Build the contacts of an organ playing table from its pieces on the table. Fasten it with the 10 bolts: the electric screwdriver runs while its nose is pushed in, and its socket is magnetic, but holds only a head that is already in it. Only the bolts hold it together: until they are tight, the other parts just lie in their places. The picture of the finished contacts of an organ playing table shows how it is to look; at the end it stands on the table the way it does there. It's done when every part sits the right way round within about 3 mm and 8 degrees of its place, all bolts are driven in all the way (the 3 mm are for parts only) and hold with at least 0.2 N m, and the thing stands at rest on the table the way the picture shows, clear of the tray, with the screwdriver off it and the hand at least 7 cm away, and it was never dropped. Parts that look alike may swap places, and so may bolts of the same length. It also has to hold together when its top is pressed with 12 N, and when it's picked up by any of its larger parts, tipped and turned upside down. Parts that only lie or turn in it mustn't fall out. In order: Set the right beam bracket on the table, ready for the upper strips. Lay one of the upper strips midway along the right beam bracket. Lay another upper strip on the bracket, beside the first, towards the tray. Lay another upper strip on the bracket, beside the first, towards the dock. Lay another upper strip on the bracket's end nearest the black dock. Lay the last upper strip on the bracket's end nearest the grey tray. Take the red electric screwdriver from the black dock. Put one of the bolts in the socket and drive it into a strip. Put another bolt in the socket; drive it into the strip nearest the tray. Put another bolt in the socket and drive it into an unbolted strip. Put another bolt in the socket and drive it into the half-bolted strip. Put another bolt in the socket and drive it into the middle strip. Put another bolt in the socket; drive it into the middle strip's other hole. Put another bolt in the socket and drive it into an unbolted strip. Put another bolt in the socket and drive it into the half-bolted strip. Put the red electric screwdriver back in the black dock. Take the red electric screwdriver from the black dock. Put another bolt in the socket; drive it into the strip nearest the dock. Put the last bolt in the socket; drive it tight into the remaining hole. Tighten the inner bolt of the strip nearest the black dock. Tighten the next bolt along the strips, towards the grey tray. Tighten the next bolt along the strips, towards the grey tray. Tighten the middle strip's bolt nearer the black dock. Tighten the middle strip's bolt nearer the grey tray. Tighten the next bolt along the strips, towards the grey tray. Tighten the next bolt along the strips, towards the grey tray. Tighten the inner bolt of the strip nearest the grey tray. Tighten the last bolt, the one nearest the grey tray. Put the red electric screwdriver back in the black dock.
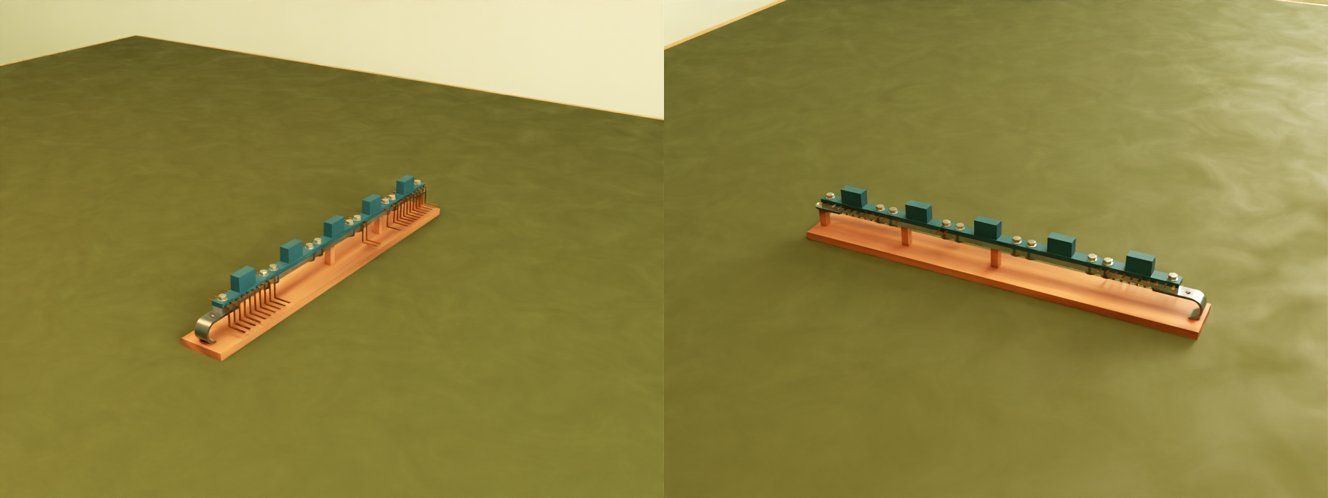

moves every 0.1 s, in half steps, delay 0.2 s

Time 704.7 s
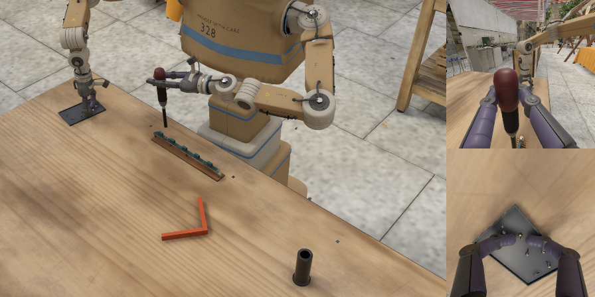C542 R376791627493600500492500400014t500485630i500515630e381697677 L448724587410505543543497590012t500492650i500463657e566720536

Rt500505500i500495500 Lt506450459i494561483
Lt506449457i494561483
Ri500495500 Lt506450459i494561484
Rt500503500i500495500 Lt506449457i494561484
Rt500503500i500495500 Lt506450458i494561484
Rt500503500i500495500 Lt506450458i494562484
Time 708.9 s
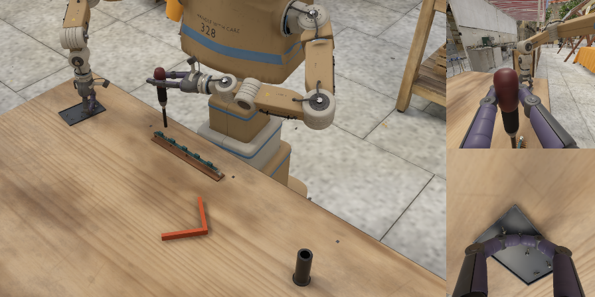C542 R376791627493600501492500400000t500492630i500506630e381697677 L448724587410505543543497590012t500492650i500464657e566720536

R526468486482512483500 Lt506450458i494562484
R548472474467524468500 Lt506449457i494562483
R567476461456532454500 Lt506450459i494562483
R576476455451536443500 Lt506450457i494563483
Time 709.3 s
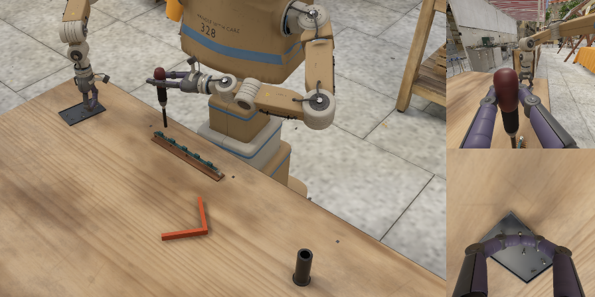C542 R379786624501600491485492402000t500492630i500506630e381695682 L448724587410505543543497590013t500492650i500462657e566720536

R578476455452536437500 Lt506450458i494562483
R580478454453534434500 Lt506450458i494561483
R580480454454530430500 L500496502t506450458i494561483
R582480452457526425500 L488496509t506452461i494561483
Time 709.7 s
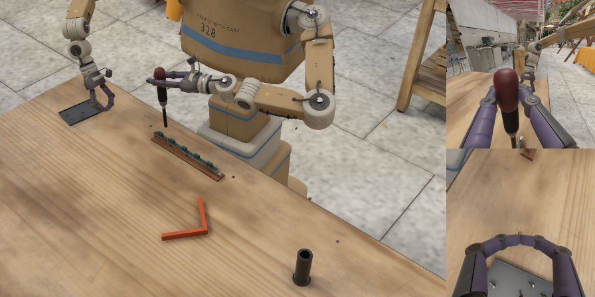C542 R394781615532584456453474416000t500492630i500505630e383700697 L448724587410505543543497590012t500492650i500463657e566720536

R582484452459520425500 L471496518t506449457i494561483
R583484450461516422500e518588468 L447496532t506450459i494561483
R576486455467512429500 L431496543t506449457i494561484
R566488463474508446500 L423496549t506449458i494561484
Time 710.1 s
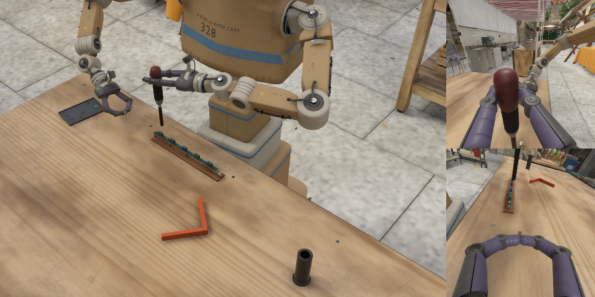C542 R410779605557544430428484432000t500492630i500505630e385710700 L444724590410505543543497590012t500492650i500464657e562721536

R549492471482504465500 L425496549t506449457i494561484
R531494481 L445496538t506450458i494562484e434498524
R516496488497502495500 L469496525t506449457i494562483
L488496511t506450459i494562483
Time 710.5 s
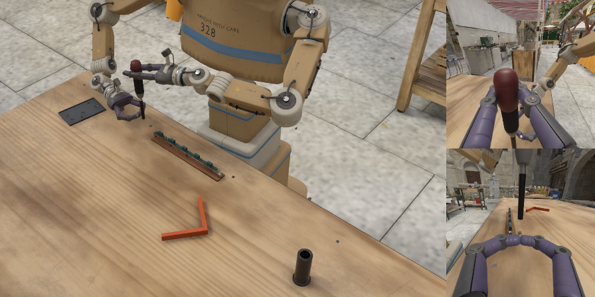C542 R421777598563512423423500436000t500492630i500505630e390726694 L427724600410505544544497590013t500492650i500462657e544723542

Lt506450457i494563483
R504498501 Lt506450459i494562483
Lt506449457i494561483
Lt506450458i494561483
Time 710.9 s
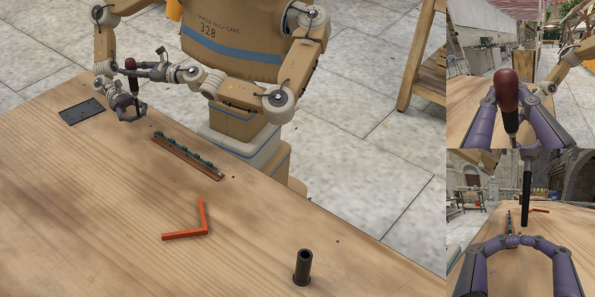C542 R422777597563510423422500437000t500492630i500505630e391728693 L424724602410505543543497590012t500492650i500464657e539723544

Lt506449457i494561483
Lt506450459i494561483
Lt506450458i494561484
Lt506450458i494561484
Lt506450458i494561484
Lt506450459i494562484
Lt506450458i494562483
Lt506452461i494562483
Lt506451460i494563483
Lt506452461i494562483
Lt506452460i494561483
Lt506452461i494561483
Lt506452461i494561483
Lt506450458i494561483
Lt506452461i494561483
Lt506451460i494561484
Lt506452461i494561484
Lt506452460i494561484
Lt506452461i494562484
Lt506452461i494562483
Lt506451459i494562483
Lt506451459i494563483
Lt506452461i494562483
Lt506452461i494561483
Lt506449456i494561483
Lt506450458i494561483
Lt506449457i494561483
Lt506451460i494561483
Lt506452461i494561484
Lt506451460i494561484
Lt506452461i494561484
Lt506452461i494562484
Lt506452461i494562483
Lt506451460i494562483
Lt506452461i494563483
Lt506452460i494562483
Lt506452461i494561483
Lt506452461i494561483
Lt506450457i494561483
Lt506452461i494561483
Lt506452461i494561484
Lt506449457i494561484
Lt506450459i494561484
Lt506450458i494562484
Lt506450459i494562483
Lt506449457i494562483
Lt506450459i494563483
Lt506450457i494562483
Lt506450458i494561483
Lt506450458i494561483
Lt506450458i494561483
Lt506452461i494561483
Lt506450457i494561483
Lt506450459i494561483
Lt507449457i494561484
Lt506451460i494561484
Lt506452461i493561484
Lt506451460i494562484
Lt506452461i494562483
Lt506452461i494562483
Lt506452462i494563483
Lt506452461i494562483
Lt506452461i494561483
Lt506451461i494561483
Lt506452461i494561483
Lt506451460i494561483
Lt506452461i494561483
Lt506452461i493561484
Lt506452461i493561484
Lt507449457i493561484
Lt506450458i493562484
Lt507449457i493562483
Lt506450459i493562483
Lt506450457i494563483
Lt506450458i494562483
Lt506450458i494561483
Lt506450458i494561483
Lt506452461i493561483
Lt507450457i493561483
Lt506450459i493561483
Lt507449457i493561483
Lt506451460i493561484
Lt506452461i493561484
Lt506451460i493561484
R502496500 Lt506452461i493562484
R503496495500504502500 Lt506452461i493562483
R504496491500508502500 Lt506452461i493562483
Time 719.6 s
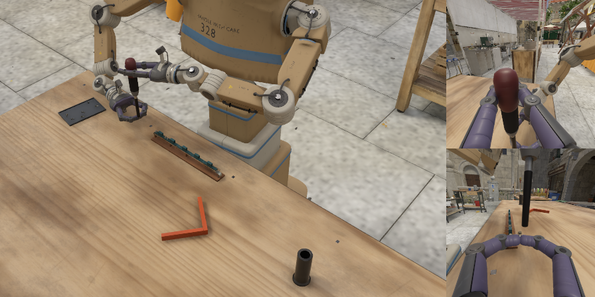C542 R423777597563510423422500437000t500492630i500505630e391728693 L424724602410505543543497590013t500492650i500462657e539723544

R504494489500510500500 Lt506452461i493563483
R504494489500510500500 Lt506452461i493562483
R504494489500510500500 Lt506452461i493561483
R503494493500508500500 Lt506452461i493561483
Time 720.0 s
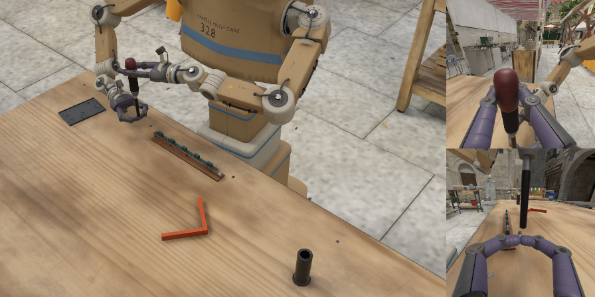C542 R423777595559511420420500441000t500492630i500505630e392728694 L424724602410505543543497590012t500492650i500464657e539723544

R503494497 Lt506452461i493561483
Lt506452461i493561483
Lt506452461i493561483
Lt506452461i493561483
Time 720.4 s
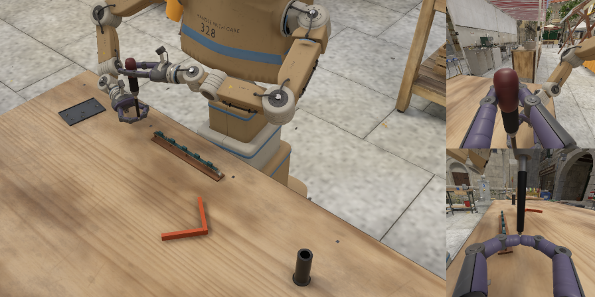C542 R423776594555511417417500445000t500492630i500505630e392729694 L424724602410505543543497590012t500492650i500464657e539723544

Lt506452461i493561484
Lt506452461i493561484
Lt506452461i493561484
Lt506452461i493562483
Lt506452461i493562483
Lt506452461i493562483
Lt506452461i493562483
Lt506452461i493561483
Lt506452461i493561483
Lt506452461i493561483
R504494499 Lt506452461i493561483
R504490499 Lt506452461i493561484
Lt506452461i493561484
R500494502 Lt506452461i493561484
Lt506452461i493562484
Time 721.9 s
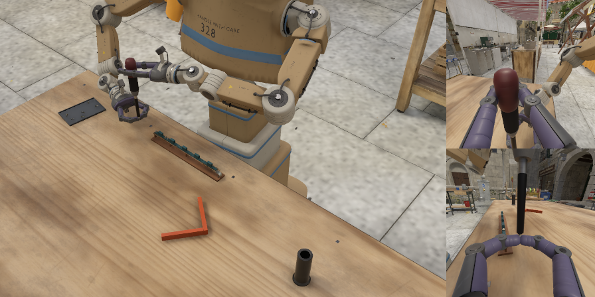C542 R423775593555511417417500445000t500492630i500505630e392728694 L424724602410505543543497590012t500492650i500463657e539723544

Lt506452461i493562483
L502492502t506452461i493562483
L502488502t506452461i493563483
L504482501t506452461i493562483
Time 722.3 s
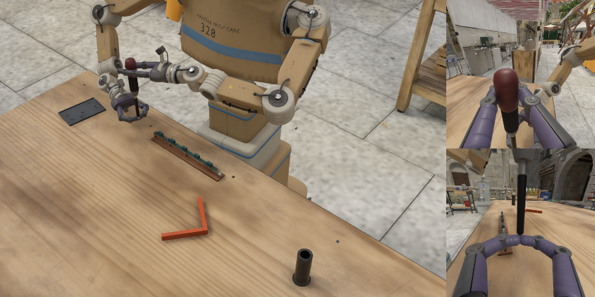C542 R423775594555511417417500445000t500492630i500505630e392728695 L424724602410505543543497590013t500492650i500463657e539723544

L504482501t506452461i493561483
L504486499t506452461i493561483
Lt506452461i493561483
Lt506452461i493561483
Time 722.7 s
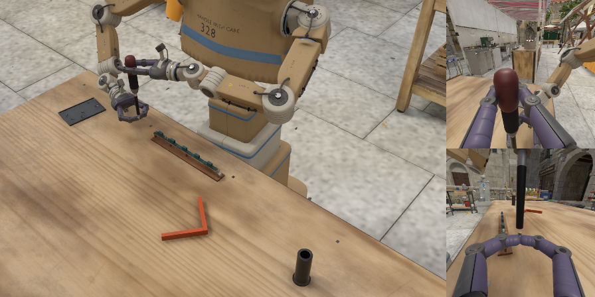C542 R423775594555511417417500445000t500492630i500505630e392728695 L425721602410505543543497590012t500492650i500464657e539722543

Lt506452461i493561483
Lt506452461i493561483
L502496502t506452461i493561483
Lt506452461i493561484
Lt506452461i493561484
Lt506452461i493561484
Lt506452461i493562483
Lt506452461i493562483
Lt506452461i493562483
Lt506452461i493562483
Lt506452461i493561483
Lt506452461i493561483
Lt506452461i493561483
Lt506452461i493561483
Lt506452461i493561483
Lt506452461i493561484
Ri500495497 Lt506452461i493561484
Lt506452461i493561484
Lt506452461i493562483
Lt506452461i493562483
Lt506452461i493562483
Lt506452461i493562483
Lt506452461i493561483
Lt506452461i493561483
Lt506452461i493561483
Lt506452461i493561483
Lt506452461i493561483
Lt506452461i493561484
Lt506452461i493561484
Lt506452461i493561484
Lt506452461i493562484
Lt506452461i493562483
Lt506452461i493562483
Lt506452461i493563483
Lt506452461i493562483
Lt506452461i493561483
Lt506452461i493561483
Lt506452461i493561483
Lt506452461i493561483
Lt506452461i493561483
Lt506452461i493561483
Lt506452461i493561483
Lt506452461i493561484
Lt506452461i493561484
R503496503 Lt506452461i493561484
R502496508 Lt506452461i493562483
R501494516 Lt506452461i493562483
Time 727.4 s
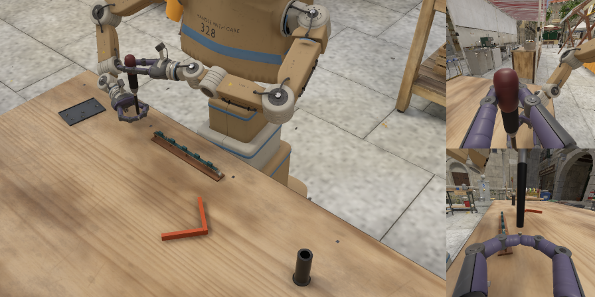C542 R423775594555511417417500445000t500492630i500505630e392728695 L424721602410505543543497590013t500492650i500462657e539721543

R502492518 Lt506452461i493562483
R501492514 Lt507452461i493562483
R502494508 Lt506452461i493561483
R503496503 Lt507452461i493561483
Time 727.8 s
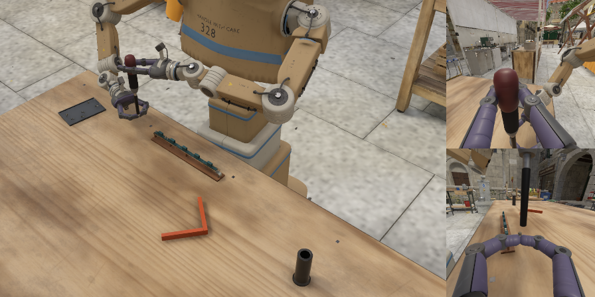C542 R422775597555511417417500445000t500492630i500505630e391727697 L424721602410505543543497590012t500492650i500464657e539721543

Lt506452461i493561483
Lt507452461i493561483
Lt507452461i493561483
Lt507452461i493561484
Lt507452461i493561484
Lt507452461i493561484
Lt507452461i493562483
Lt507452461i493562483
Lt507452461i493562483
Lt507452461i493562483
Lt507452461i493561483
Lt507452461i493561483
Lt507452461i493561483
Lt507452461i493561483
Lt507452461i493561483
Lt507452461i493561484
Lt507452461i493561484
Lt507452461i493561484
Lt507452461i493562484
Lt507452461i493562483
Lt507452461i493562483
Lt507452461i493563483
Lt507452461i493562483
Lt507452461i493561483
Lt507452461i493561483
Lt507452461i493561483
Lt507452461i493561483
Lt507452461i493561483
Lt507452461i493561483
Lt507452461i493561483
Lt507452461i493561483
Lt507452461i493561484
Lt507452461i493561484
Lt507452461i493561484
Lt507452461i493562484
Lt507452461i493562483
Lt507452461i493562483
Lt507452461i493563483
Lt507452461i493562483
Lt507452461i493561483
Lt507452461i493561483
Lt507452461i493561483
Lt507452461i493561483
Lt507452461i493561483
Lt507452461i493561483
Lt507452461i493561483
Lt507452461i493561483
Lt507452461i493561484
Lt507452461i493561484
Lt507452461i493561484
Lt507452461i493562483
Lt507452461i493562483
Lt507452461i493562483
Lt507452461i493562483
Lt507452461i493561483
Lt507452461i493561483
Lt507452461i493561483
Lt507452461i493561483
Lt507452461i493561483
Lt507452461i493561484
Lt507452461i493561484
Lt507452461i493561484
Lt507452461i493562483
Lt507452461i493562483
Lt507452461i493562483
Lt507452461i493562483
Lt507452461i493561483
Lt507452461i493561483
Lt507452461i493561483
Lt507452461i493561483
Lt507452461i493561483
Lt507452461i493561484
Lt507452461i493561484
Lt507452461i493561484
Lt507452461i493562483
Lt507452461i493562483
Lt507452461i493562483
Lt507452461i493562483
Lt507452461i493561483
Lt507452461i493561483
Lt507452461i493561483
Lt507452461i493561483
Lt507452461i493561483
Lt507452461i493561483
Lt507452461i493561484
Lt507452461i493561484
Lt507452461i493561484
Lt507452461i493562483
Lt507452461i493562483
Lt507452461i493562483
Lt507452461i493562483
Lt507452461i493561483
Lt507452461i493561483
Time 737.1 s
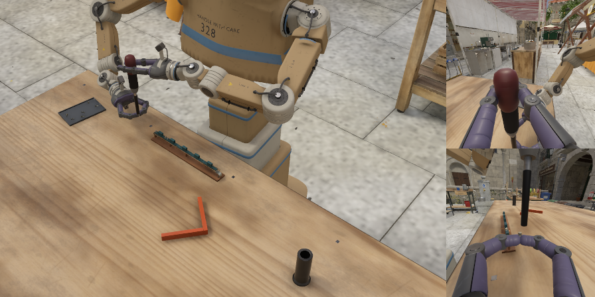C542 R422774597555511417417500445000t500492630i500505630e391726697 L424721602410505543543497590012t500492650i500464657e539721543

Lt507452461i493561483
R502496498 Lt507452461i493561483
R503496495500502500500 Lt507452461i493561483
R504494491500504500500 Lt507452461i493561484
R504494489498506500500 Lt507452461i493561484
R504492489498506500500 Lt507452461i493561484
R504492491500506502500 Lt507452461i493562483
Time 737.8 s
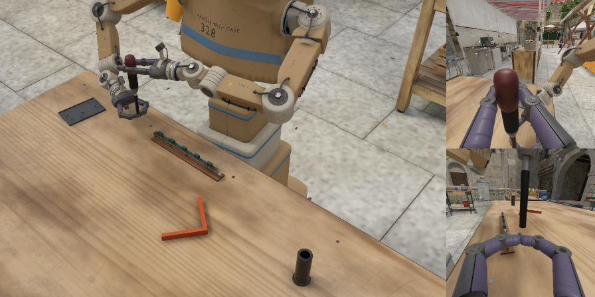C542 R422774596553510416416500446000t500492630i500505630e391727697 L424721602410505543543497590012t500492650i500463657e539721543

R503492493 Lt507452461i493562483
R503494497500502500500 Lt507452461i493562483
Lt507452461i493562483
Lt507452461i493561483
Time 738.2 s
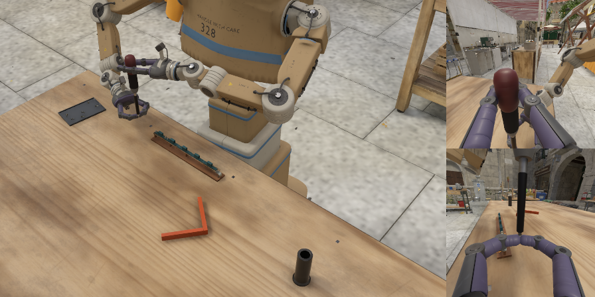C542 R422773594550511414414500449000t500492630i500505630e392727697 L424721602410505543543497590012t500492650i500464657e539721543

Lt507452461i493561483
Lt507452461i493561483
Lt507452461i493561483
Lt507452461i493561483
Lt507452461i493561484
Lt507452461i493561484
Lt507452461i493561484
Lt507452461i493562483
Lt507452461i493562483
Lt507452461i493562483
Lt507452461i493562483
Lt507452461i493561483
R502496500 Lt507452461i493561483
R502492500 Lt507452461i493561483
R502490500 Lt507452461i493561483
Lt507452461i493561483
Lt507452461i493561483
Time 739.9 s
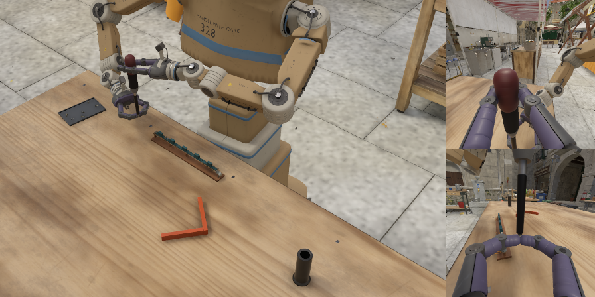C542 R423772594550510414414500449000t500492630i500505630e392727697 L424721602410505543543497590012t500492650i500464657e539721543

R502496502 Lt507452461i493561484
Lt507452461i493561484
L504492501t507452461i493561484
L504488501t507452461i493562484
L502482500t507452461i493562483
L502482500t507452461i493562483
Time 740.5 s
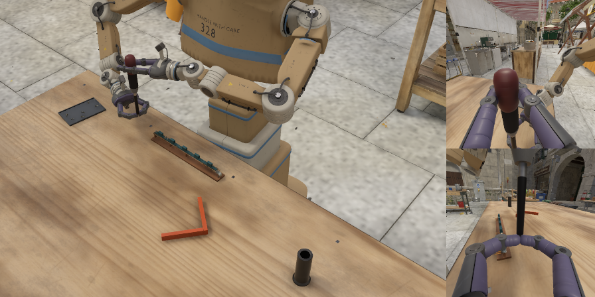C542 R422772594550510414414500449000t500492630i500505630e392727697 L424721602410505543543497590013t500492650i500462657e539721543

L504486501t507452461i493563483
L504492501t507452461i493562483
Lt507452461i493561483
Lt507452461i493561483
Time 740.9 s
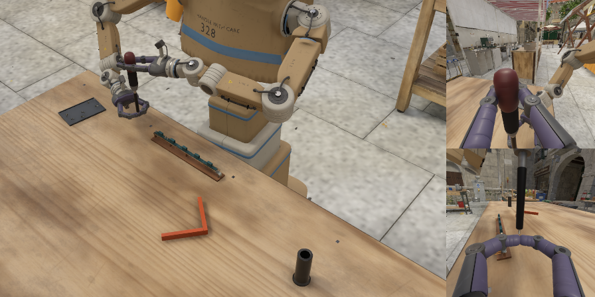C542 R422772594550510414414500449000t500493629i500504630e392727697 L424718602410505543543497590012t500492650i500464657e538720543

Lt507452461i493561483
Lt507452461i493561483
Lt507452461i493561483
Lt507452461i493561483
Lt507452461i493561483
Lt507452461i493561483
Lt507452461i493561484
Lt507452461i493561484
Lt507452461i493561484
Lt507452461i493562483
Lt507452461i493562483
Lt507452461i493562483
Lt507452461i493562483
R504498499e496496491 L509496496t507452461i493561483
R508500498502498502500 L518496490t507452461i493561483
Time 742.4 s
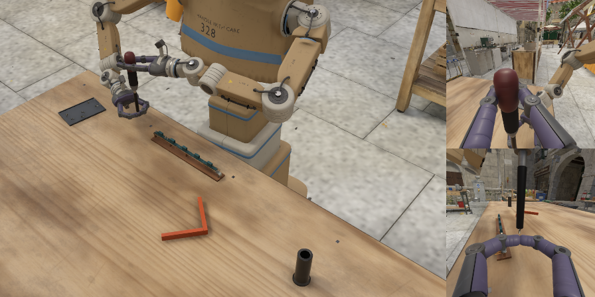C542 R422772594550510414414500449000t500493629i500504630e392727697 L424718602410505543543497590012t500492650i500464657e538720543

R518500490508496507500 L538498478t507452461i493561483
R536500478515492513500 L560504465t507452461i493561483e560498475
R556500464523486520500 L576514453t507452461i493561483
R575504451532478526500 L584522445t507452461i493561483
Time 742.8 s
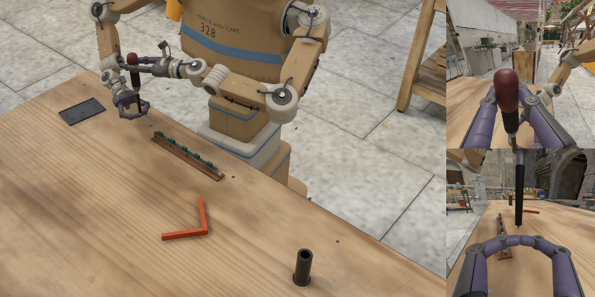C542 R424773593551513415414500448000t500493629i500504630e391726696 L428718599410505543543497590012t500492650i500464657e542720541

R583506450537474529500 L582528446t507452461i493561484
R580506452534472527500 L579528448t507452461i493561484e591496487
R569510457530476524500 L572530456t507452461i493561484
R552514466522482516500 L556528466t507452461i493562483
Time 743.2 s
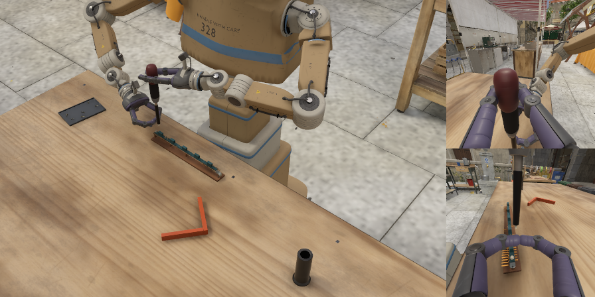C542 R438774584558537428422498437000t500493629i500504630e388722684 L444723589410505543543497590012t500492650i500464657e561721536

R534516478514488509500 L539524480t507452461i493562483
R518512490 L519516492498500498500t507452461i493562483
R507508496 L506508499t507452461i493562483
L500502502t507452461i493561483
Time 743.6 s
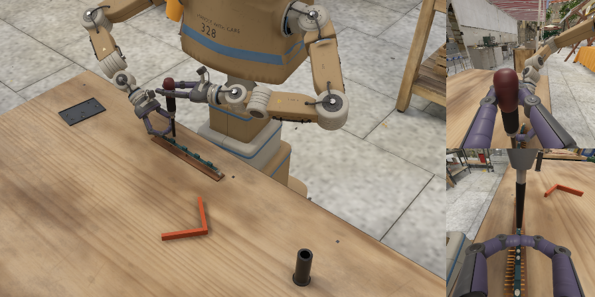C542 R450778576561555443432500427000t500493629i500504630e389721667 L456729581410505543543497590012t500492650i500463657e576721536

Lt507452461i493561483
Lt507452461i493561483
L502496502t507452461i493561483
Lt507452461i493561483
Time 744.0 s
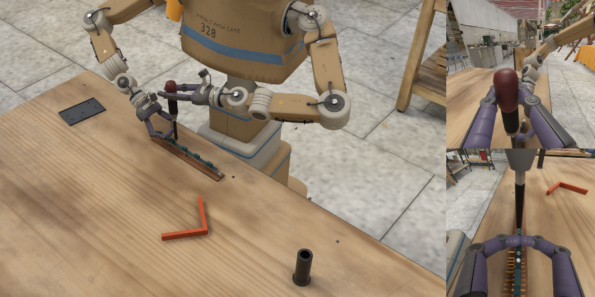C542 R451779575561556444432500426000t500493629i500504630e389721666 L457731580410506543543497590012t500492650i500464657e576721536

Lt507452461i493561484
Lt507452461i493561484
Lt507452461i493561484
Lt507452461i493562483
Lt507452461i493562483
Lt507452461i493562483
Lt507452461i493562483
Lt507452461i493561483
Lt507452461i493561483
Lt507452461i493561483
Lt507452461i493561483
Lt507452461i493561483
Lt507452461i493561483
Lt507452461i493561484
Lt507452461i493561484
Lt507452461i493561484
Lt507452461i493562483
Lt507452461i493562483
Lt507452461i493562483
Lt507452461i493562483
Lt507452461i493561483
Lt507452461i493561483
Lt507452461i493561483
Lt507452461i493561483
Lt507452461i493561483
Lt507452461i493561483
Lt507452461i493561484
Lt507452461i493561484
Lt507452461i493561484
Lt507452461i493562483
Lt507452461i493562483
Lt507452461i493562483
Lt507452461i493562483
Lt507452461i493561483
Lt507452461i493561483
Lt507452461i493561483
Lt507452461i493561483
Lt507452461i493561483
Lt507452461i493561484
Lt507452461i493561484
Lt507452461i493561484
Lt507452461i493562483
L502498502t507452461i493562483
L502502500t507452461i493562483
L504506499t507452461i493562483
L504510499t507452461i493561483
L504510499t507452461i493561483
